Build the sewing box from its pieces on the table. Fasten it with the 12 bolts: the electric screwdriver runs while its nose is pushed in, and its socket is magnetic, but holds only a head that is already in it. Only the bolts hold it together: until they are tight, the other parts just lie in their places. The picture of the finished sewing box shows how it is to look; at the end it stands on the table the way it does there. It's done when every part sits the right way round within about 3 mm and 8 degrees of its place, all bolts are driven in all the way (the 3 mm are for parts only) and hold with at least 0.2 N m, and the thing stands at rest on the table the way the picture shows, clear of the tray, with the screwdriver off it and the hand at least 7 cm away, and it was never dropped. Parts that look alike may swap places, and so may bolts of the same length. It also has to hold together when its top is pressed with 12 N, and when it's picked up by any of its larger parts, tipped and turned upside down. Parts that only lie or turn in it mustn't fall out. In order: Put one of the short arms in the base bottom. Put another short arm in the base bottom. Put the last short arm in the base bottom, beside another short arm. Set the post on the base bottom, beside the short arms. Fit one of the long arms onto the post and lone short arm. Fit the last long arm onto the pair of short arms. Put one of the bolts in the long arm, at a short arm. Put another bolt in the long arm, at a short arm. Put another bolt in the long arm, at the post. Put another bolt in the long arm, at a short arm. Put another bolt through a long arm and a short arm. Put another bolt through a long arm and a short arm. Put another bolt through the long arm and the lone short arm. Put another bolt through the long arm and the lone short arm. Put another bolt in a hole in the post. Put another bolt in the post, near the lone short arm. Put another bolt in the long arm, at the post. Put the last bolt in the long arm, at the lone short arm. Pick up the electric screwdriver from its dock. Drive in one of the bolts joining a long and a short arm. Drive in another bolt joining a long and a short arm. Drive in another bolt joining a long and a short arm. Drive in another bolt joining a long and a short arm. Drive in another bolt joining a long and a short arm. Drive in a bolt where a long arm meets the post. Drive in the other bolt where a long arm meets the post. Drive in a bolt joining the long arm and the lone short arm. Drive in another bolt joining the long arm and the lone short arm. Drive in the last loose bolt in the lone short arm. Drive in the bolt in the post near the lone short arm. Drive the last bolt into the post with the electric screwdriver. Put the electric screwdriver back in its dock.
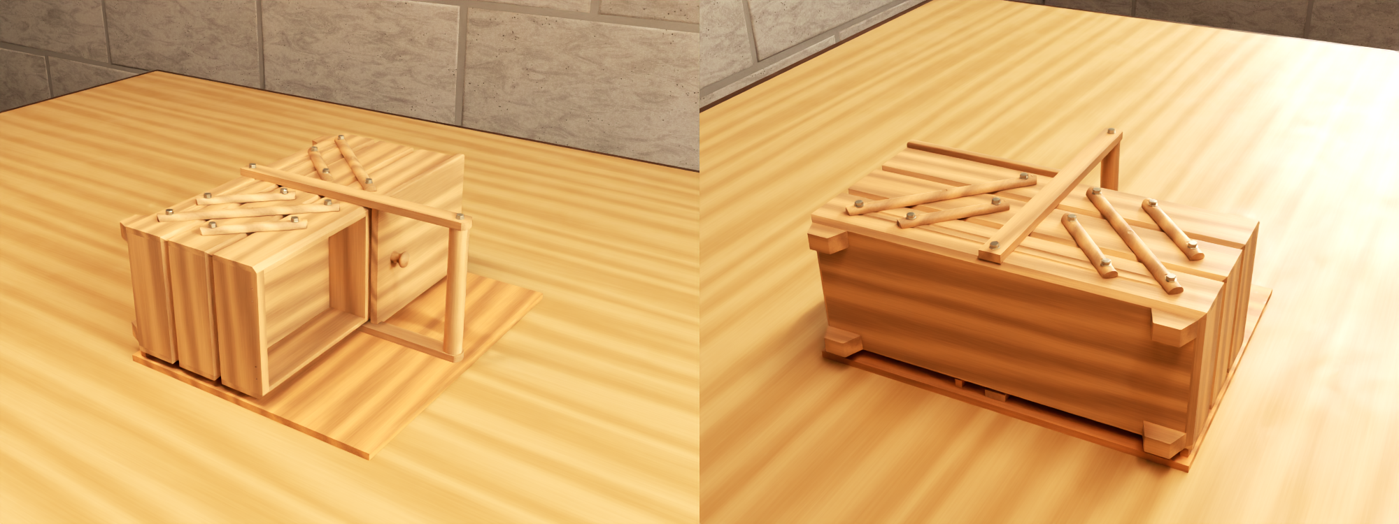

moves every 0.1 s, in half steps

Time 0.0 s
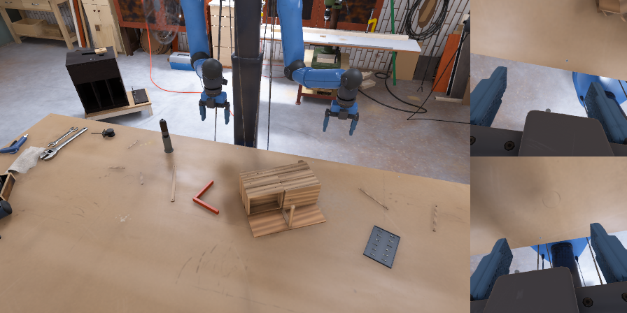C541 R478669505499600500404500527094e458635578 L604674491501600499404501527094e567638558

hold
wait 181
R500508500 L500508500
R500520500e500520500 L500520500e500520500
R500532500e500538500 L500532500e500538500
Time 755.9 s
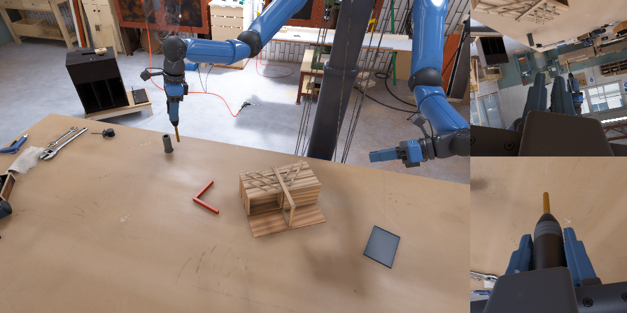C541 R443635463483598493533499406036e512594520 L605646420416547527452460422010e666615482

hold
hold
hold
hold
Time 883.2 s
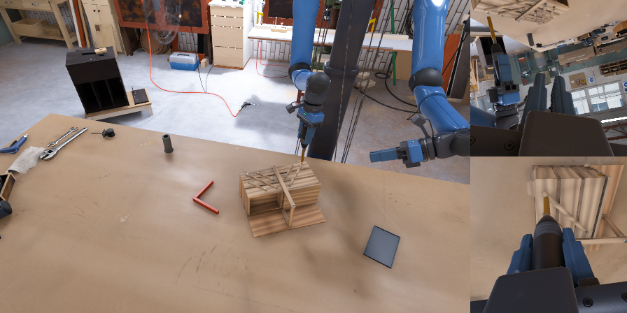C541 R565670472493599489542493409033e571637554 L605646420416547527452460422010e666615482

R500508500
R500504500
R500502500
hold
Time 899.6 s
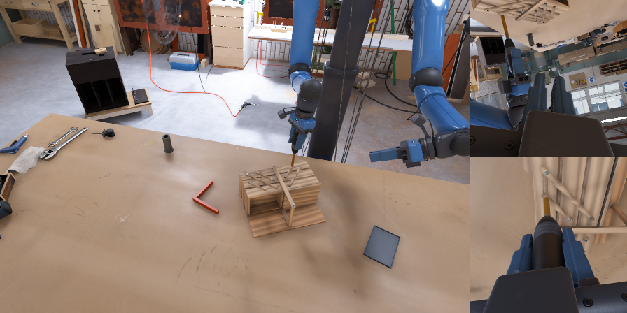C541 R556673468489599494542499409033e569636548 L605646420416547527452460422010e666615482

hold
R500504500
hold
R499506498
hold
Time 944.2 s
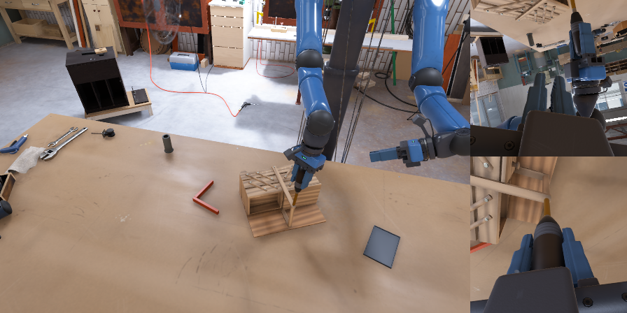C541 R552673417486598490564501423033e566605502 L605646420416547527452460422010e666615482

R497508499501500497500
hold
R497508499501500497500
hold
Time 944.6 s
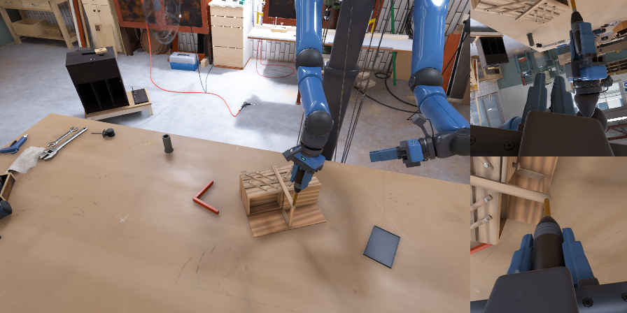C541 R551673416488599491564501423033e565604501 L605646420416547527452460422010e666615482

R497508499501500497500
hold
R497508499500500496500
R497508499
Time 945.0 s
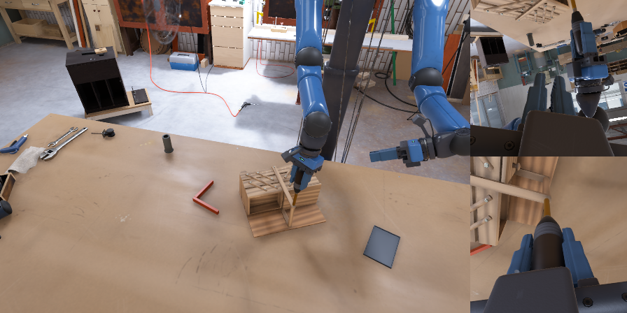C541 R551673416489599492564500423033e564602499 L605646420416547527452460422010e666615482

R497508499
R498508501499500498500
R497508499501500497500
hold
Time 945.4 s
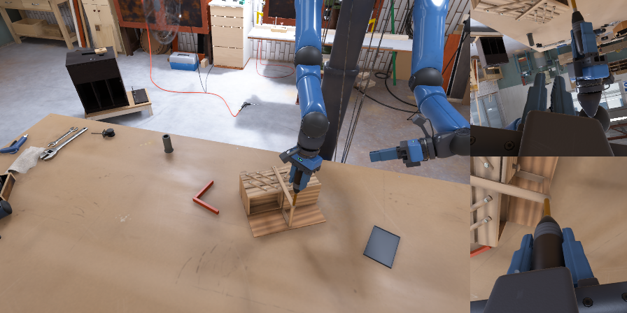C541 R550673416491599492564500423033e564601498 L605646420416547527452460422010e666615482

hold
R500508500
hold
R500508500
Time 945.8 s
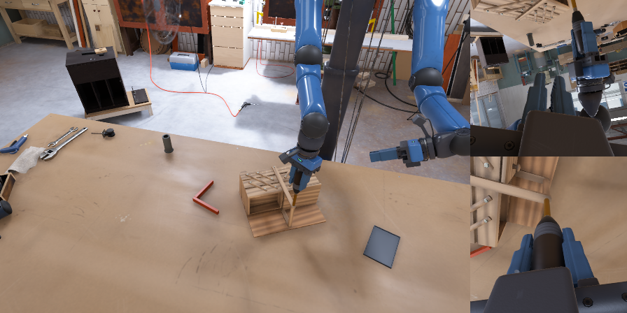C541 R550674416491599493564500423033e564600498 L605646420416547527452460422010e666615482

hold
hold
R500508500
hold
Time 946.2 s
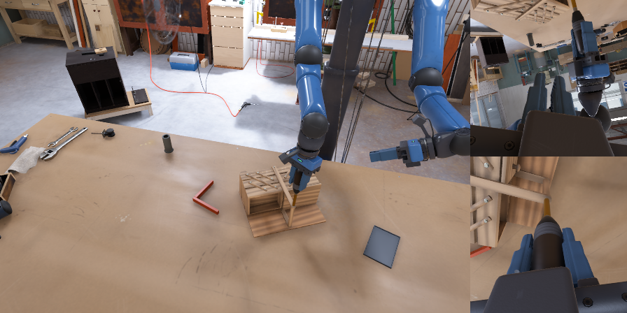C541 R550674416491599493564500423033e564600498 L605646420416547527452460422010e666615482

R500508500
hold
R500508500
hold
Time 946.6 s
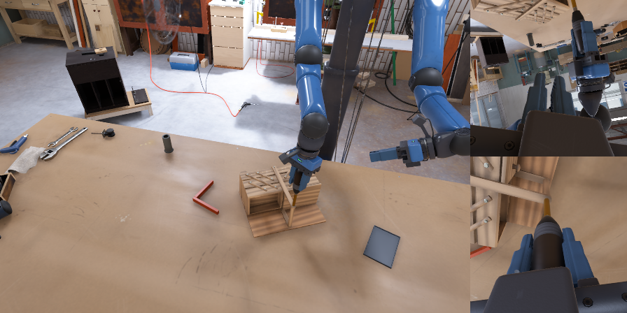C541 R550674416491599493564500423033e564600498 L605646420416547527452460422010e666615482

R500508500
hold
R500508500
hold
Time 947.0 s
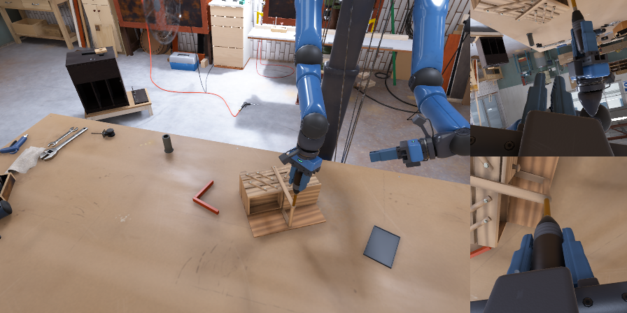C541 R550674416491599493564500423033e563600498 L605646420416547527452460422010e666615482

R500508500
hold
hold
hold
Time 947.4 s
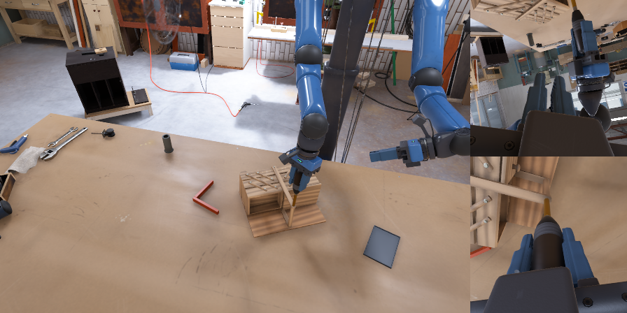C541 R550674416491599493564500423033e563599498 L605646420416547527452460422010e666615482

hold
hold
hold
hold
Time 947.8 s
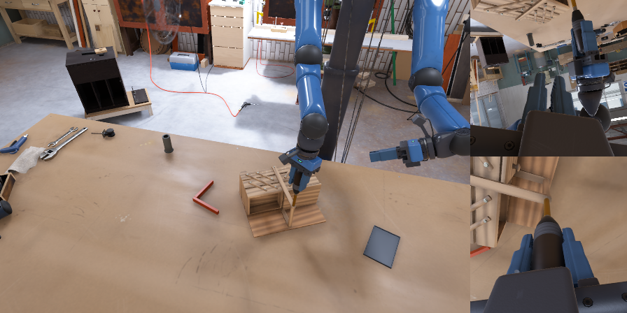C541 R550674416491599493565500424033e563600498 L605646420416547527452460422010e666615482

hold
hold
hold
hold
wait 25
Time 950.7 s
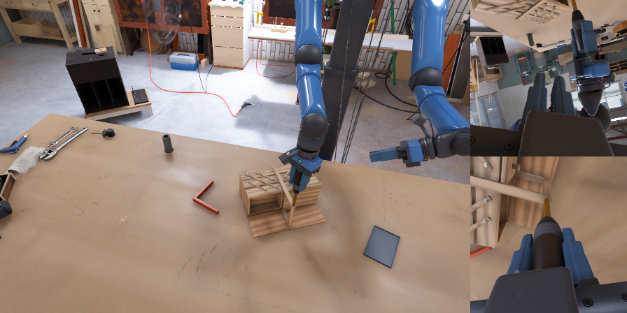C541 R550674416491599493564500423033e563600498 L605646420416547527452460422010e666615482

hold
hold
hold
hold
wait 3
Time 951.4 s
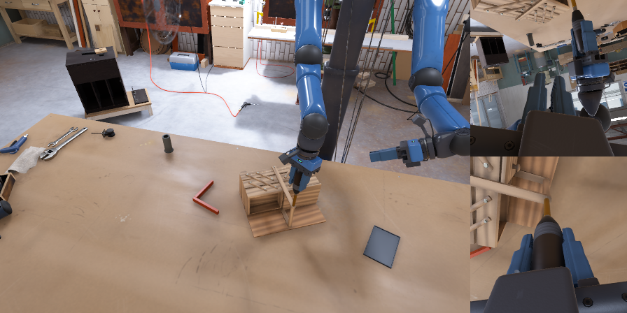C541 R550674416491599493564500423033e563600498 L605646420416547527452460422010e666615482

hold
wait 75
R500502500
R500488500
R493476505499504498500
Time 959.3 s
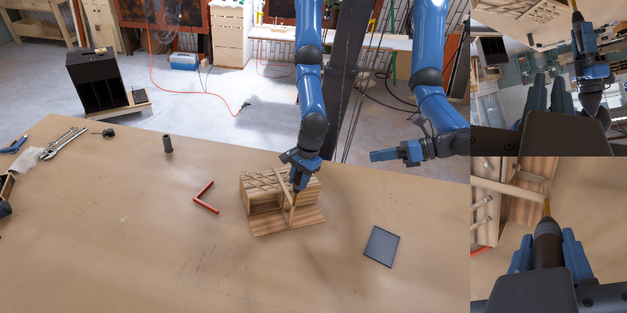C541 R550673416491599493564500423033e564601498 L605646420416547527452460422010e666615482

R474466515499510498500
R452468530501518497500
R433470548501526497500
R425468560501532497500
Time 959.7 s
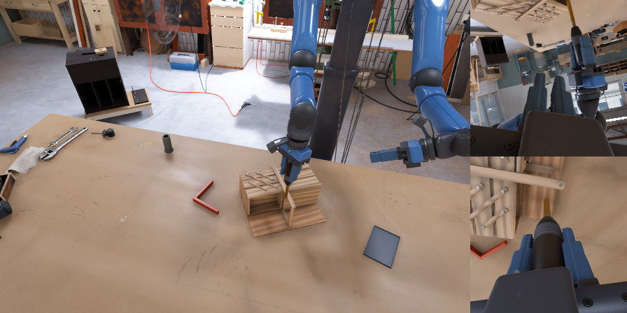C541 R540667422492599494553499416033e559607504 L605646420416547527452460422010e666615482

R429470570502532495500
R435474575502532495500
R442480581501532497500
R448486585501532497500
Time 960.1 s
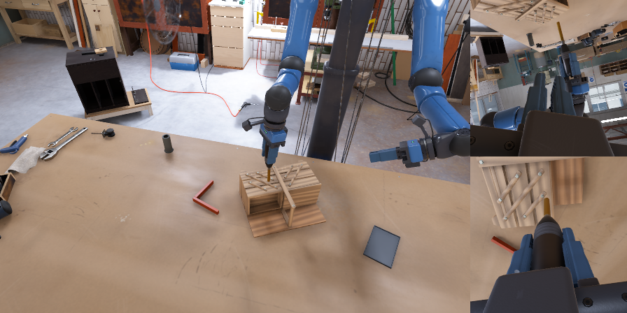C541 R525661438494600496531498405033e553617516 L605646420416547527452460422010e666615482

R450494589503532497500
R451504593503532497500
R454514594503532497500
R458522594502532495500
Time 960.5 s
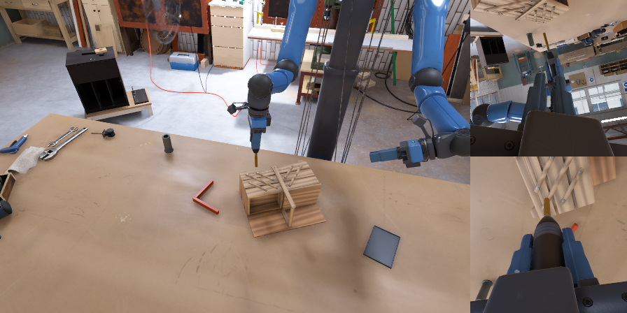C541 R515662458496600498507498400033e550625529 L605646420416547527452460422010e666615482

R464524592500532496500
R469524590501530497500
R477524587501528497500
R486522579501526497500
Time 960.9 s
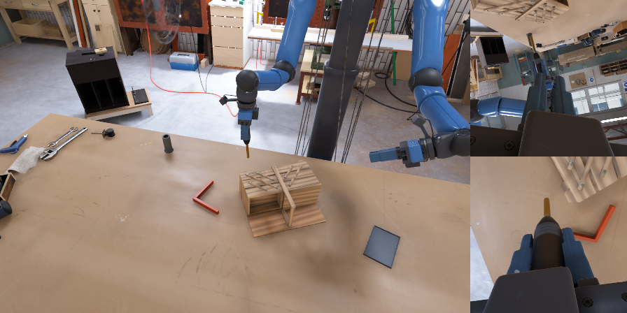C541 R507668478499600499484499401033e551632543 L605646420416547527452460422010e666615482

R492516561501520497500
R496508538502512499500
R500504517502506499500
hold
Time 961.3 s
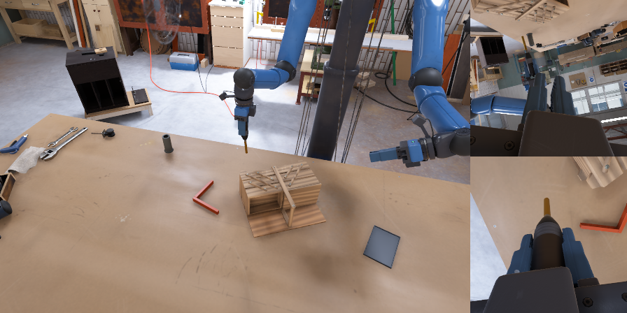C541 R506671488500600499473499404033e553634549 L605646420416547527452460422010e666615482

hold
R500496500
hold
hold
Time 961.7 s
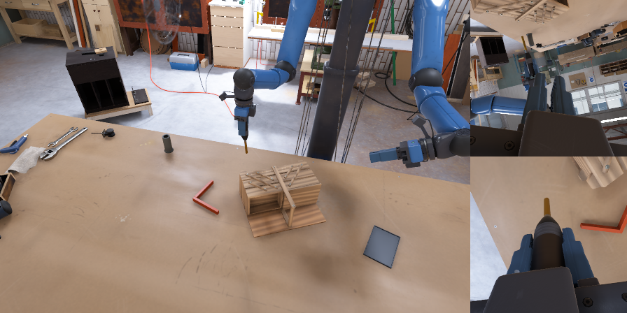C541 R506671487500600500473500404033e553634549 L605646420416547527452460422010e666615482

hold
hold
hold
B500494500
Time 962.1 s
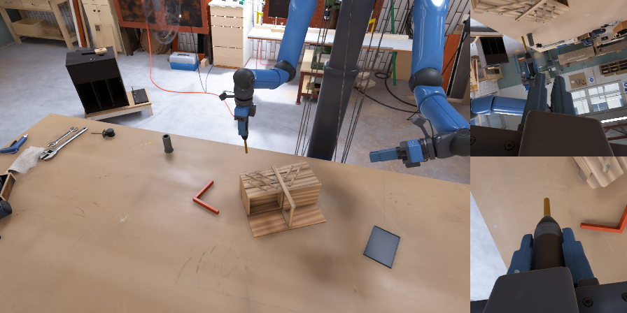C541 R506670487500600500473500404033e553634549 L605646420416547527452460422010e666615482

R500498500 B500482500
B500468500
B500459500
B500453499
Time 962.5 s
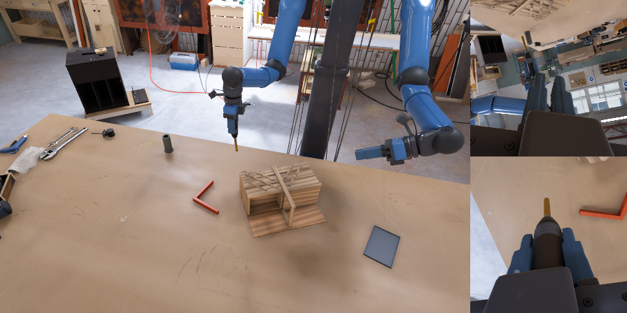C541 R493670491499600500473500404033e541634552 L592646423416547527452460422010e654615486

B500452499
B500456499
B499465500
B499477500
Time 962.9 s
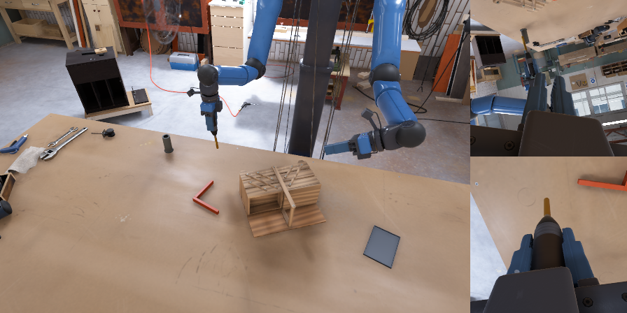C541 R473671497501600500473500404033e522634558 L571646429417548528452460422010e635615491

B500491500
hold
hold
hold
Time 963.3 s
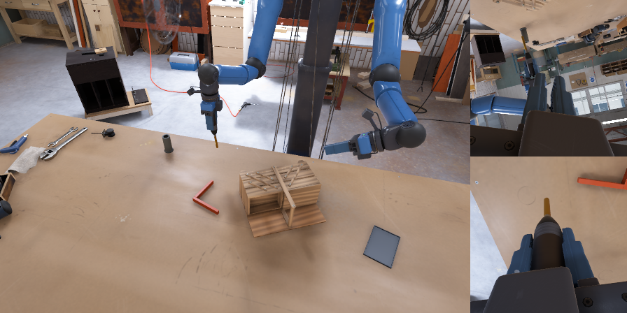C541 R474670497500600500473500404033e520634558 L573646429416547528452460422010e633615492

hold
hold
hold
hold
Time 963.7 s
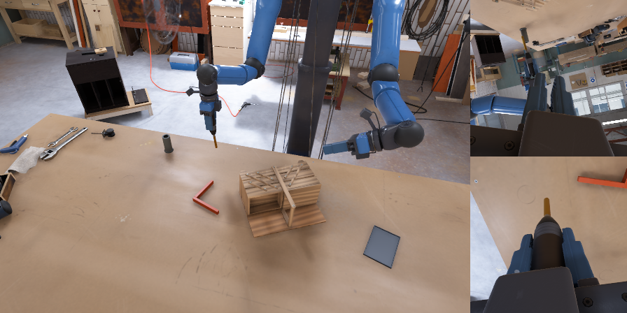C541 R473671497500600500473500404033e520634558 L571646429416547528452460422010e633615491

hold
hold
hold
hold
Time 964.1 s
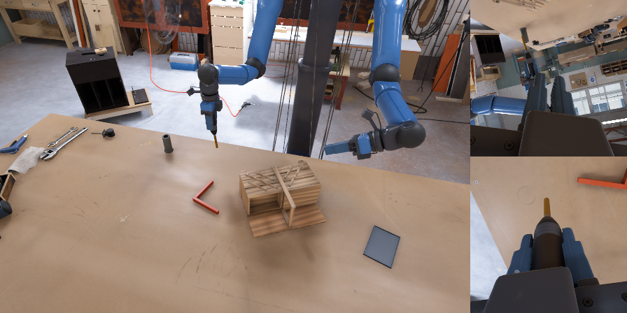C541 R474671497500600500473500404033e520634558 L572646429416547528452460422010e633615492

hold
hold
hold
hold
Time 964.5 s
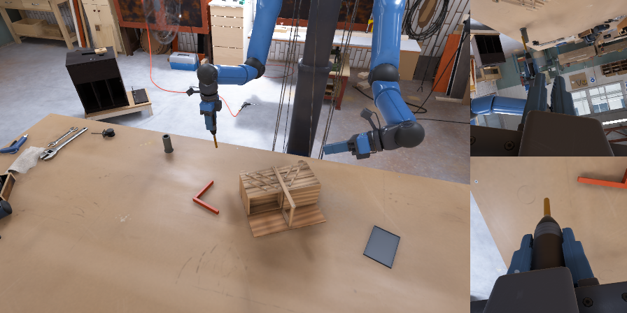C541 R473671497500600500473500404033e520634558 L572646429416547528452460422010e633615492

hold
hold
hold
hold
